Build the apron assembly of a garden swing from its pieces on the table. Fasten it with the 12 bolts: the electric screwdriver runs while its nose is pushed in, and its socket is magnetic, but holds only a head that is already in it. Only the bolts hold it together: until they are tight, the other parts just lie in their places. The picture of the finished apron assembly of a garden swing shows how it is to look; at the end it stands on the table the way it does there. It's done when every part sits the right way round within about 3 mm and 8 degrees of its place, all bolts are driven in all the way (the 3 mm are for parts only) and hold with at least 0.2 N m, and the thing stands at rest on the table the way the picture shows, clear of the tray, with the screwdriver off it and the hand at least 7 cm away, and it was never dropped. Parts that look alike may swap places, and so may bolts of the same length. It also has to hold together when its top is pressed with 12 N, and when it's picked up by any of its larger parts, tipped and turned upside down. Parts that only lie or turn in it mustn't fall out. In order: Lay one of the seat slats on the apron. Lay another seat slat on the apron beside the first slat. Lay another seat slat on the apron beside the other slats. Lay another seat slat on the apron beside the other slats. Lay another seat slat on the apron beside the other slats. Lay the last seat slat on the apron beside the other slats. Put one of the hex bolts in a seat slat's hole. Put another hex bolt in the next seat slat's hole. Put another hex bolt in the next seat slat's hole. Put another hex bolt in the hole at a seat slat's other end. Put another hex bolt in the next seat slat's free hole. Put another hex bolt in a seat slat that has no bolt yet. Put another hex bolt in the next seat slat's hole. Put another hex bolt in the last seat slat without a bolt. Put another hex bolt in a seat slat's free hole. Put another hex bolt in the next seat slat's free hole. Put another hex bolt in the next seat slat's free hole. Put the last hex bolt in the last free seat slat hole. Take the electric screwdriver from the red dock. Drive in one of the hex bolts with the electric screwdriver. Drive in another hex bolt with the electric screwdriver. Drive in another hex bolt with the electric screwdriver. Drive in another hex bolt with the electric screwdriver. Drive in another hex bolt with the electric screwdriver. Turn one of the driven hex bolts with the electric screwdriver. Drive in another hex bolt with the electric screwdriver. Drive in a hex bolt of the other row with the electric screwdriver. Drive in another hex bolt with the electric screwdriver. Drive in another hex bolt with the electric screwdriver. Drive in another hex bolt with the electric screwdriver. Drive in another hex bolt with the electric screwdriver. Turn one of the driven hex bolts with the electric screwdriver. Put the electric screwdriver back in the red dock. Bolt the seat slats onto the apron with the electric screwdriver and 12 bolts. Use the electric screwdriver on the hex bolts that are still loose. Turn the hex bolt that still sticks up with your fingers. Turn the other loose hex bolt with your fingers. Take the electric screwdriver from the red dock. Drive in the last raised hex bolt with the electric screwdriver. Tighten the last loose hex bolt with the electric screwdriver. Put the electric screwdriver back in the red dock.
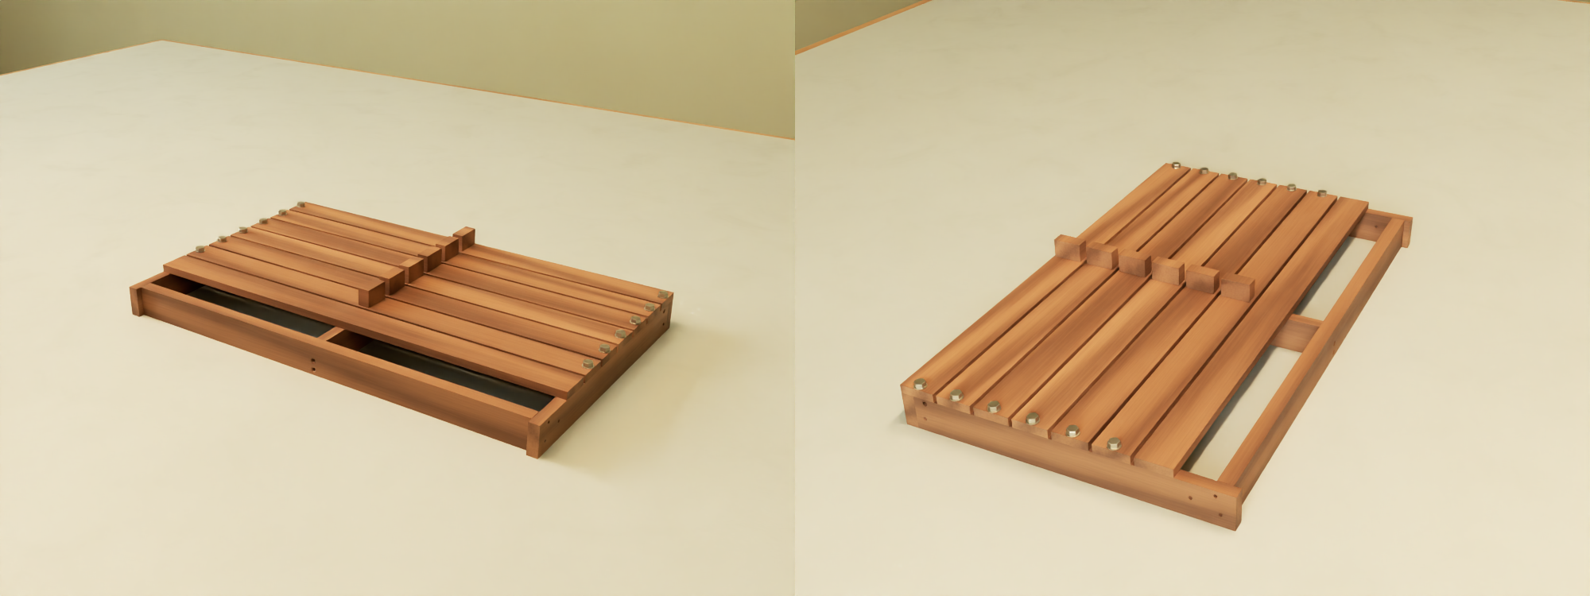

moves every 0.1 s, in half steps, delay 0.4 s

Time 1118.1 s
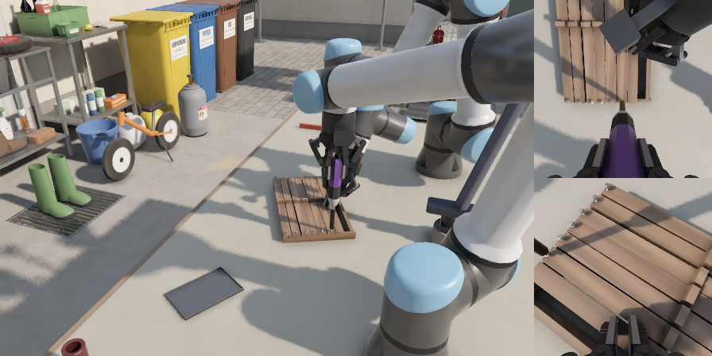C528 R542662518466590473438500578010 L540624489500600500600500508027

hold
hold
hold
hold
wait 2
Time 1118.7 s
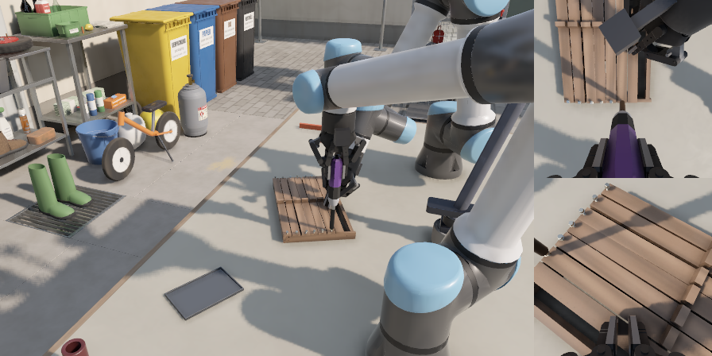C528 R542662518466590473438500578010 L540624489500600500600500508027

hold
hold
hold
hold
hold
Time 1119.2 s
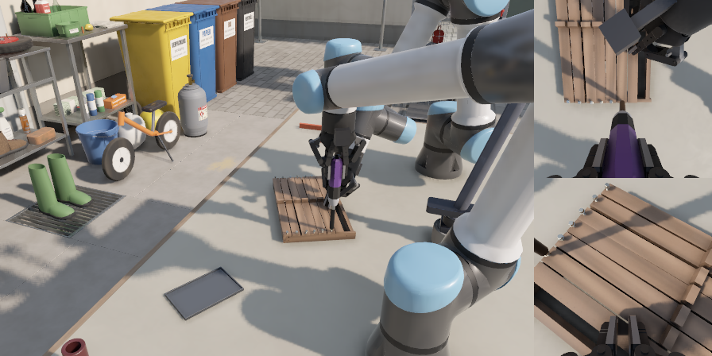C528 R542662518466590473438500578010 L540624489500600500600500508027

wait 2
L500502500
L500506500
L500506500
L500506500
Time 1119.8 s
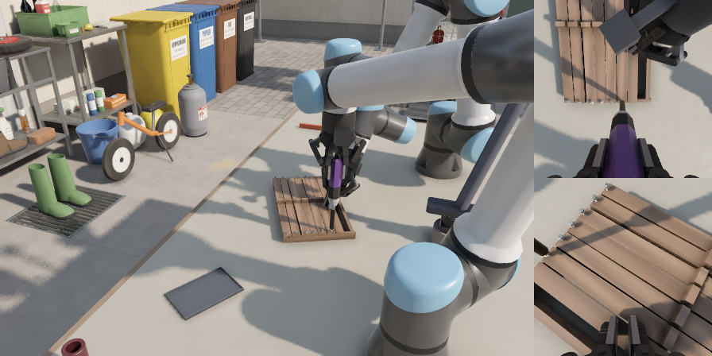C528 R542662518466590473438500578010 L540624489500600500600500508027

L500504500
L500504500
L500504500
L500502500
